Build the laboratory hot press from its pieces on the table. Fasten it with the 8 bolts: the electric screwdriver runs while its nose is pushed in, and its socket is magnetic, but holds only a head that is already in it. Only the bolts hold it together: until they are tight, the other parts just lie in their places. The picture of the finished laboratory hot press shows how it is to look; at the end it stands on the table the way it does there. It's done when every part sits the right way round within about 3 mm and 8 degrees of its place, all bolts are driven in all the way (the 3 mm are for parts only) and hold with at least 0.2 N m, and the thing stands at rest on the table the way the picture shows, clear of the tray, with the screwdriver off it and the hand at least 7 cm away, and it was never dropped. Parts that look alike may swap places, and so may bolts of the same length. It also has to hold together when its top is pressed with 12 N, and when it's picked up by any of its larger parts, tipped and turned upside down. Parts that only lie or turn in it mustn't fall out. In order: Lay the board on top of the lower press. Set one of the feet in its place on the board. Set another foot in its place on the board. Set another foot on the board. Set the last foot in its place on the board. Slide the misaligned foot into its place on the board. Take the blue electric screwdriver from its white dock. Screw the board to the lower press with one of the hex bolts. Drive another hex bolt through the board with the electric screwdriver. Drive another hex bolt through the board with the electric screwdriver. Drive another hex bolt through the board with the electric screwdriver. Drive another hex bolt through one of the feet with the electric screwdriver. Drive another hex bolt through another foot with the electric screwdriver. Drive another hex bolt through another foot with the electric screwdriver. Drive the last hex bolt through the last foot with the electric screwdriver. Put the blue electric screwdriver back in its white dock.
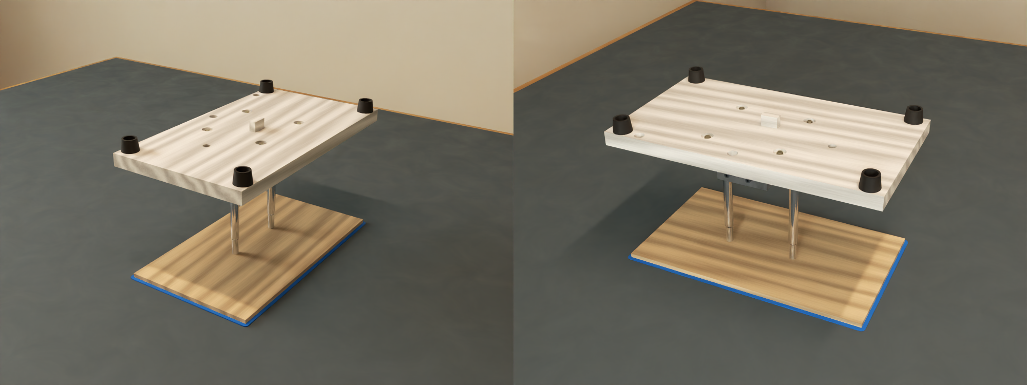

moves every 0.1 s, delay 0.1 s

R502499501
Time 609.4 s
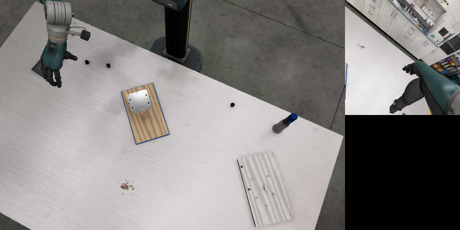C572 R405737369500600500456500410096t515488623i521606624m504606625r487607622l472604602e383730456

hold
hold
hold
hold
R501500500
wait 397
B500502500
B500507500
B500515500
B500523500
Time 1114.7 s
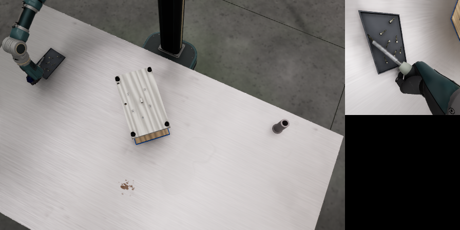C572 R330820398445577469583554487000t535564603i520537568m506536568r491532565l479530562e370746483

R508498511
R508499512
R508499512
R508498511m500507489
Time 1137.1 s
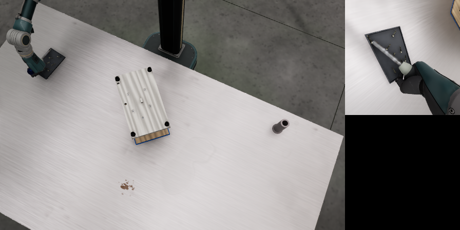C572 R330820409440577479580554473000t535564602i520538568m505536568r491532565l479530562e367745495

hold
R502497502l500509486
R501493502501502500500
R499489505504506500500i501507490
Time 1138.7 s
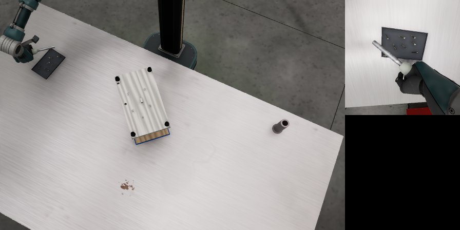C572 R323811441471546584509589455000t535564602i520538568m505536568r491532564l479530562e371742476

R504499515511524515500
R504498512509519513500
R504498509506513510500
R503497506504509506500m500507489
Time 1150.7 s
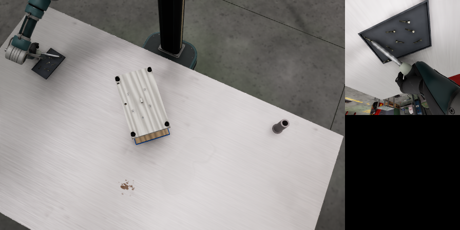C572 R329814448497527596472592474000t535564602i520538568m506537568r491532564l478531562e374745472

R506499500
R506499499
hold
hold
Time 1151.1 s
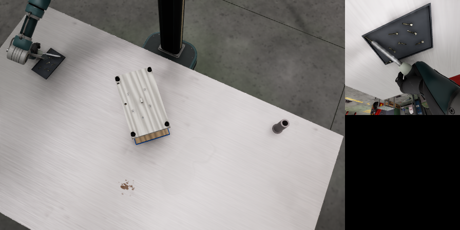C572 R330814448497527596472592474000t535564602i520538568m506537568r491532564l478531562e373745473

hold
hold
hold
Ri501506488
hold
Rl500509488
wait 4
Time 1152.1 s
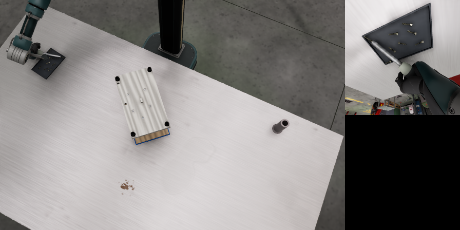C572 R330814448497527596472592474000t535564602i520538568m506537568r491532564l478531562e373745472

hold
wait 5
Rr500509489
hold
hold
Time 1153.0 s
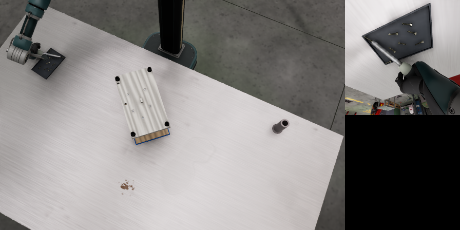C572 R330814448497527596472592474000t535564602i520537568m506537568r491532564l478531562e373745472

R503499500
hold
Rr499508488
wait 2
Ri501507489
hold
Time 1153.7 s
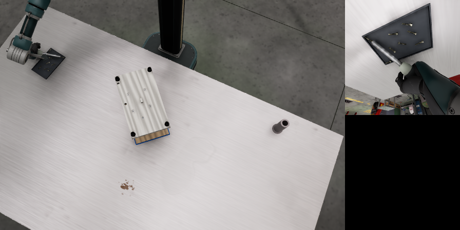C572 R331814448498527596472592474000t535564602i520538568m506536568r491533565l478531561e373745473

hold
hold
hold
Rm500507489r499508487
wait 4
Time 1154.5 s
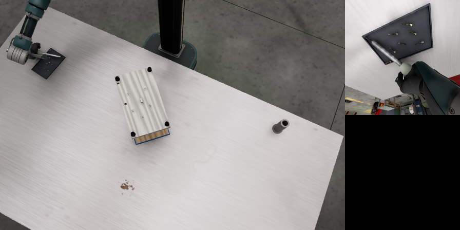C572 R331814448498527596472592474000t535564602i520538568m505537568r491533565l478531561e373745473

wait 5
Rr500508486
hold
R502500500499499501500
R501503499494497499500
R499507499489494497500
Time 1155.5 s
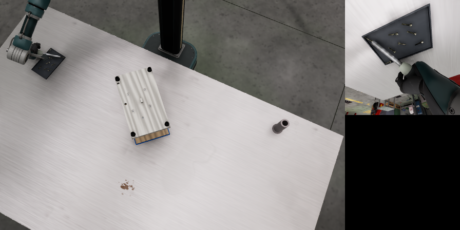C572 R330815447496530595473591470000t535564602i520538568m505537568r491532563l478531561e372745474

R499508500486493497500
R500506499485493499500
R500504499485493501500
R500503498485493503500r499509488
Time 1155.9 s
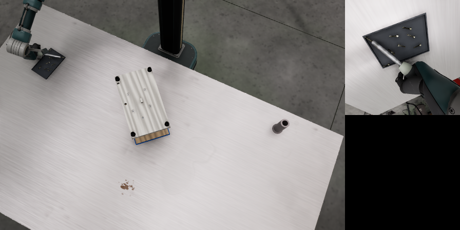C572 R329819446489549587478584450000t535564602i520538568m505537568r491532563l478531561e368743486

R500503497485493502500
R500503497485493501500r499509489
R500503497484493502500
R501502497484492503500m500506489
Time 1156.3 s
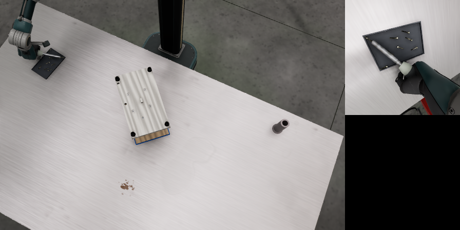C572 R328821444481566573482571432000t535564602i520538568m505537568r491532563l478531561e365742497

R501501497485492503500
R501500496485492503500
R501500496485492503500l500509489
R501500496485492503500
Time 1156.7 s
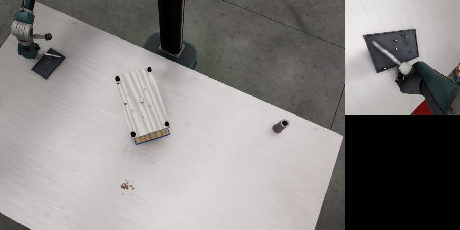C572 R327822441472579555487554417000t535564602i520538568m505537568r491532563l478531561e364740508

R501501495485492503500
R501502495485491502500r499509490
R501502494485491501500
R501502495485491501500
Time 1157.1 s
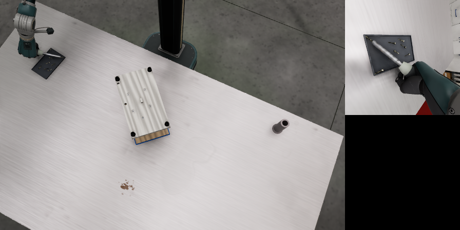C572 R326823438467588535496535407000t535564602i520538568m505537568r491532563l478531561e364738516

R501502495485491501500
R502501495485491502500
R502501495485491502500
R503502494485491501500r498509490
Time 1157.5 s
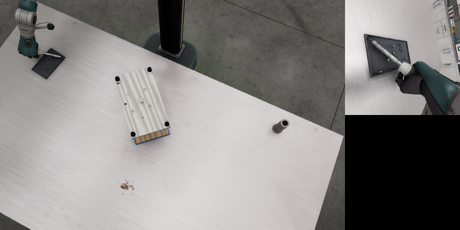C572 R326824435464592512507515401000t535564602i520538568m505537568r491532563l478531561e365737521

R502503494485491500500
R502502494485491500500
R503500494485492502500r499509491
R504498494486492503500
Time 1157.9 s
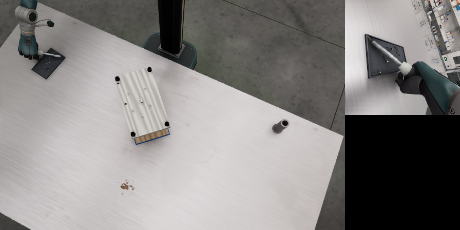C572 R326825431465593488518494402000t535564602i520538568m505537568r490532563l478531561e365738524

R504498494486492503500
R503498494486492503500
R502499497490495502500
hold
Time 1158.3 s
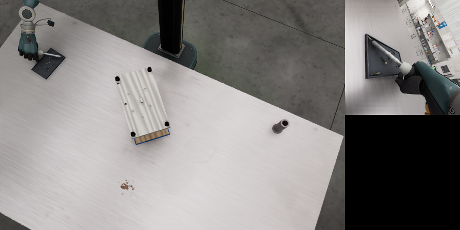C572 R326824428466589469527477406000t535564602i520538568m505537568r490532563l478531561e369748528

R503499500499499502500
Rm501506489
hold
hold
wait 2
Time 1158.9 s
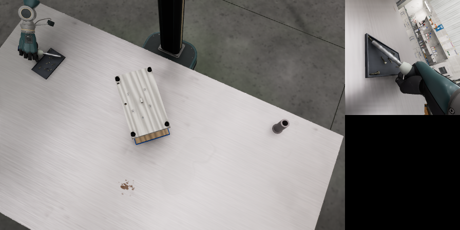C572 R326824428466588468527476407000t535564602i520538568m506537568r491532563l478531561e370748528

Rr500510491
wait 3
Rm500506489
R503499500
R503498500r499509491
R503497500
R503497501i501507489
R503496501
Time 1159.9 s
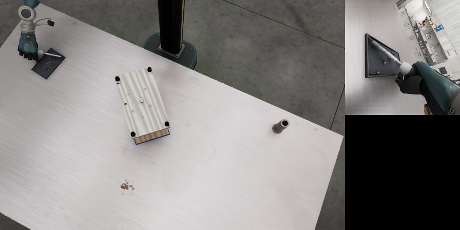C572 R326823428466588468528476407000t535564602i520538568m506537568r491532564l478531561e370748528

R504496501
R504496500
hold
R503497500r498509491
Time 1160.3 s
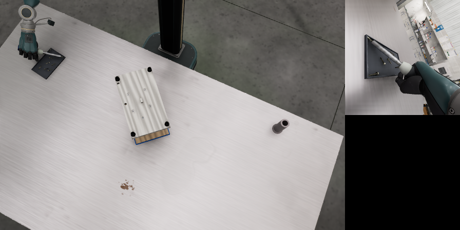C572 R326822428465588468528476407000t535564602i520538568m506537568r491532564l478531561e369747529

R504496500
Rl499509490
R503496500
R502495500
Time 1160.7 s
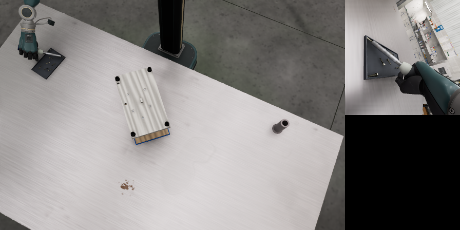C572 R326822428465588467528477407000t535564602i520538569m505537568r490532564l478531561e369747529

R502493501l500509489
R500492501
R499492500r500509491e498495497
R498493500
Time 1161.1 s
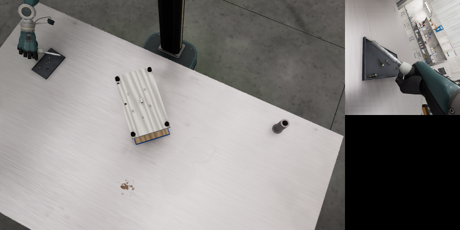C572 R326820428465588467528477407000t535564602i520538568m505537568r490532564l478531561e369745529

R498493500
R500495501
hold
hold
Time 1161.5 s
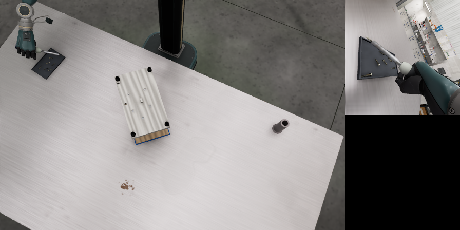C572 R326818428465588467528477407000t535564602i520538568m505537568r491532564l478531561e368743529

hold
hold
Rr499509491
hold
Rl500508488
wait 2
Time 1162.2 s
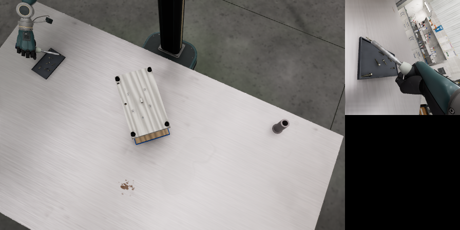C572 R326818428465588467528477407000t535564602i520538568m505537568r491532564l478531561e368743529

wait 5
Ri501506488
hold
Rm500506489
hold
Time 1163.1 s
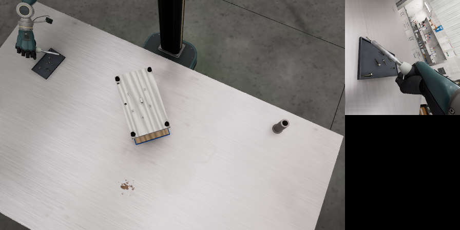C572 R326818428465588467528477407000t535564602i520538568m505537568r491532564l478531561e368743529

Rl501509489
hold
hold
hold
Rr498509491l499511488
hold
hold
Rr499509491
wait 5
Rl498511488
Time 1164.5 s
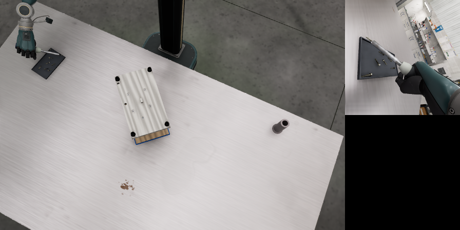C572 R326818428465588467528477407000t535564602i520538568m505537568r490532564l478531561e368743529

hold
hold
Rl499511488
Rr500509491
hold
hold
hold
Rr499509491
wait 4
Rl500511488
hold
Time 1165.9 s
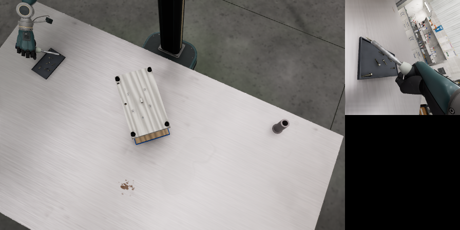C572 R326818428465588467528477407000t535564602i520538568m505537568r491532564l478531561e368743529

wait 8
Rl499510488
Rr498509491
hold
hold
Rr499509491
hold
hold
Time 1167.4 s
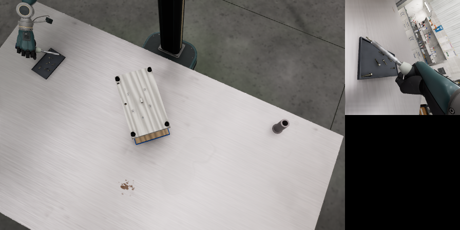C572 R326818428465588467528477407000t535564602i520538568m505537568r490532564l478531561e368743529

hold
hold
Rm501506489
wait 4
Rr500509491
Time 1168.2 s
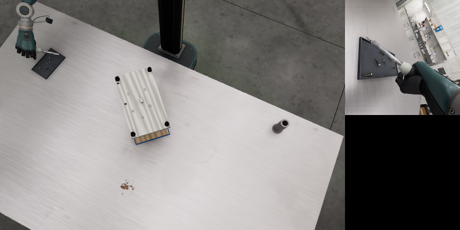C572 R326818428465588467528477407000t535564602i520538568m506537568r491532564l478531561e368743529

hold
Rm500506489
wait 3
Rr499509491
hold
hold
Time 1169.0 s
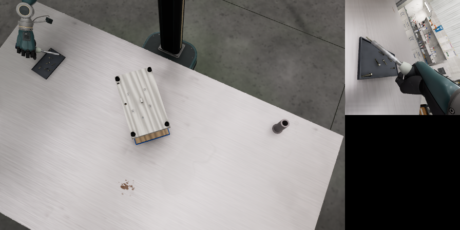C572 R326818428465588467528477407000t535564602i520538568m506537568r491532564l478531561e368743529

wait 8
Rr498509491
Ri500507488m500506489
hold
hold
hold
hold
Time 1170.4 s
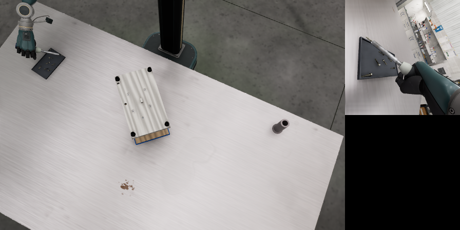C572 R326818428465588467528477407000t535564602i519538568m505537568r490532564l478531561e368743529

Rr499509491
Ri501506488
Rr500509491
R506496497501499500500
R512492493501497500500
R520488487500495500500
R526485483500493500500
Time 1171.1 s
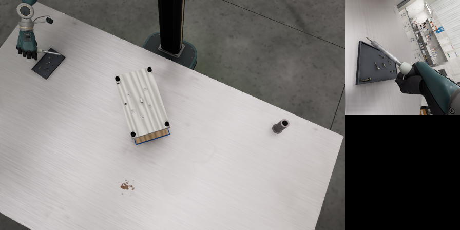C572 R330816425466588467532477408000t535564602i520538568m505537568r491532564l478531561e368742529

R534485478500490500500i501506488
R540486474500488501500
R545487471499487501500
R545485470499488502500e496501484
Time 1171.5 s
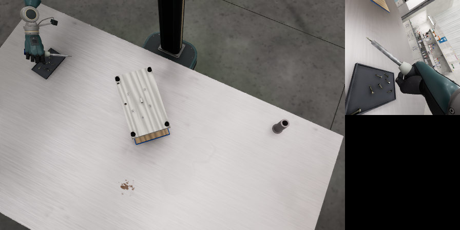C572 R345811414470587461546477414000t535564602i520538568m505537568r491532564l478531561e367742525

R546483470499488502500
R545480470499488503500
R545478471499487503500
R545477472498487504500e498500479
